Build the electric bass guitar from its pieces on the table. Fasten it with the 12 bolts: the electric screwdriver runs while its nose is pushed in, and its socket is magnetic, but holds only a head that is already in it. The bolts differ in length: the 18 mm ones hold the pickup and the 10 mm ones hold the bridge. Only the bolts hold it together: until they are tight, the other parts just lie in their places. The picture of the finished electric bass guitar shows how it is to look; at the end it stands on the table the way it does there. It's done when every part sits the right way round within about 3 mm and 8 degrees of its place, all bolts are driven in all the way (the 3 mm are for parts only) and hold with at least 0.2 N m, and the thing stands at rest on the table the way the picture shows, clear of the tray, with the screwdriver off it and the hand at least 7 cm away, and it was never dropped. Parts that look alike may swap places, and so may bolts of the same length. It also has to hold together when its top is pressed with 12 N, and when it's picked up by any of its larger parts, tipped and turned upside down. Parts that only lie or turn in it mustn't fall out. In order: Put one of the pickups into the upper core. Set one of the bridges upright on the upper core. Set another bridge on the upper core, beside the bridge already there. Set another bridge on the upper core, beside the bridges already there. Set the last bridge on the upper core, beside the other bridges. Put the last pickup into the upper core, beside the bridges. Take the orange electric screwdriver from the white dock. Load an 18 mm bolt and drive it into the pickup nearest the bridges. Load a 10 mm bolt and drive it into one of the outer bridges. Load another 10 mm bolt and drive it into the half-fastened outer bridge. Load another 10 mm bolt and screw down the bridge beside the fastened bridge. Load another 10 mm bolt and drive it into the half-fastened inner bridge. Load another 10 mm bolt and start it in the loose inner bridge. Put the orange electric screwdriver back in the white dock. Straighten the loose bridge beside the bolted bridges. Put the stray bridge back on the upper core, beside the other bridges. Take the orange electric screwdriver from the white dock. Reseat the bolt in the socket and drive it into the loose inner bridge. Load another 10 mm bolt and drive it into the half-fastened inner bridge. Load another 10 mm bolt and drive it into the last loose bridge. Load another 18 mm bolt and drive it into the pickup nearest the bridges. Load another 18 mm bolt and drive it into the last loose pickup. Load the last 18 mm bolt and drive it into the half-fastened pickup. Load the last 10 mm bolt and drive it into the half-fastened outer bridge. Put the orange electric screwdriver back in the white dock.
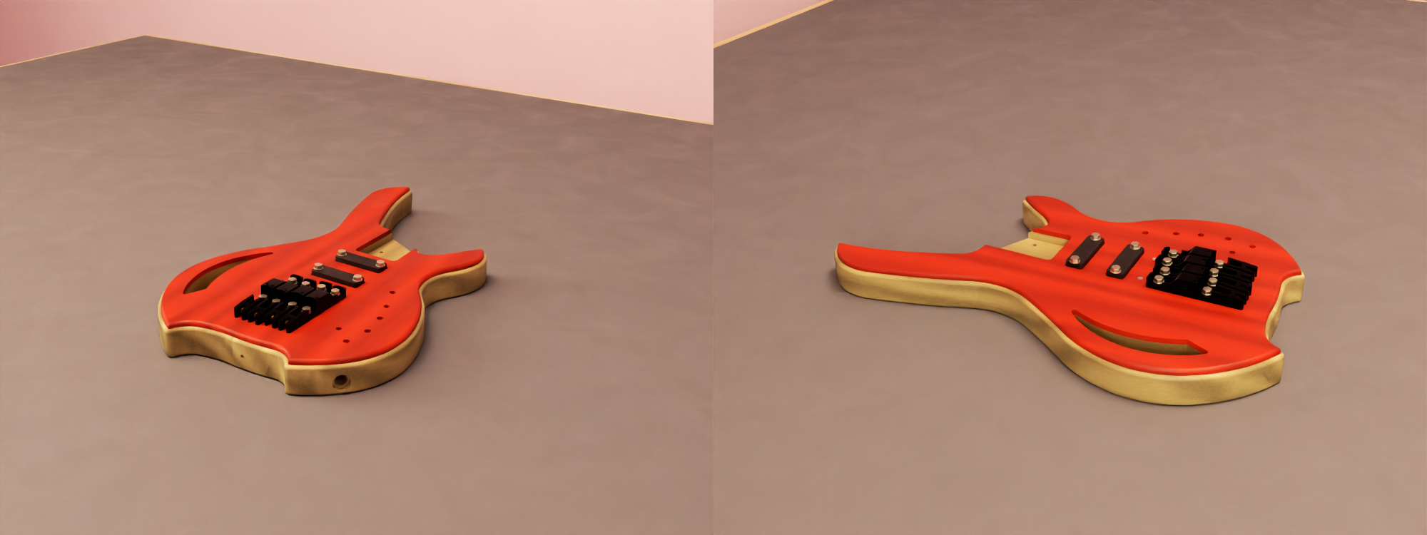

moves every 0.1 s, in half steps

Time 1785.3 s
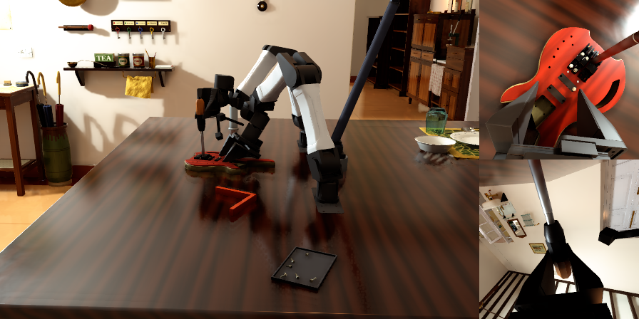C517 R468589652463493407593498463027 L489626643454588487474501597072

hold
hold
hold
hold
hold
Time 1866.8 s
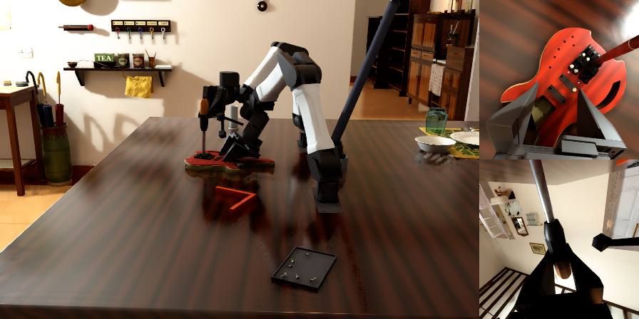C517 R471588650458498409590510458027 L489627644454588488475500597072

hold
hold
hold
hold
hold
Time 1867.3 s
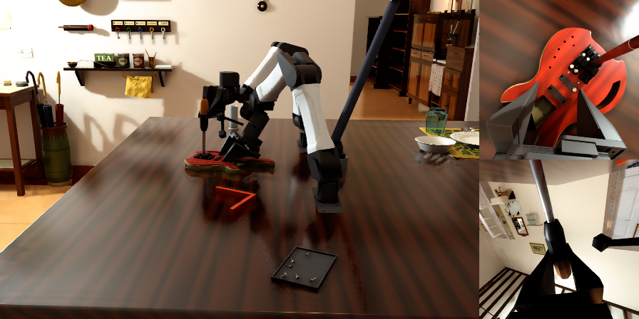C517 R471588650458498409590510458027 L489627644454588488475500597072

hold
hold
hold
hold
hold
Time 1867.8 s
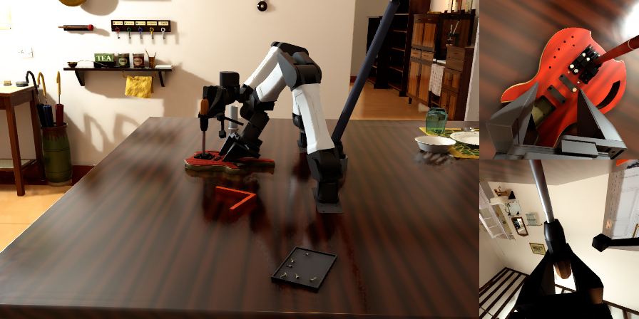C517 R471588650458498409590510458027 L489627644454588488475500597072

hold
hold
hold
hold
hold
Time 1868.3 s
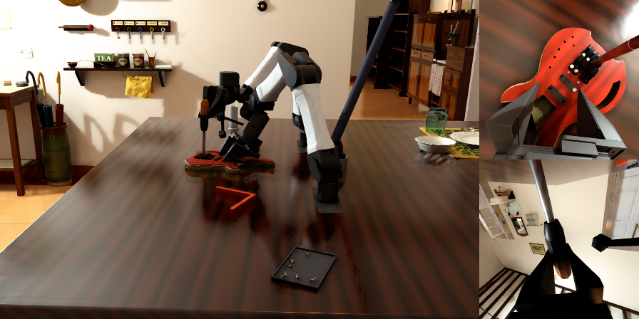C517 R471588650458498409590510458027 L489627644454588488475500597072

hold
hold
hold
hold
hold
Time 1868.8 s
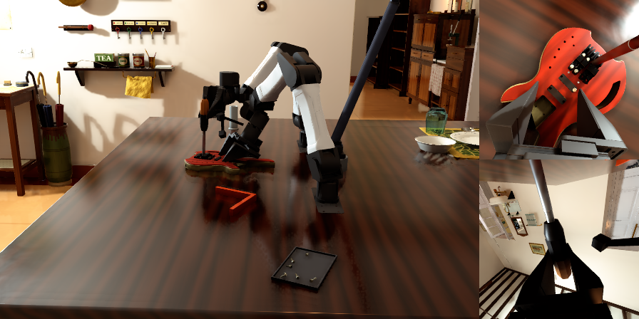C517 R471588650458498409590510458027 L489627644454588488475500597072

hold
hold
hold
hold
hold
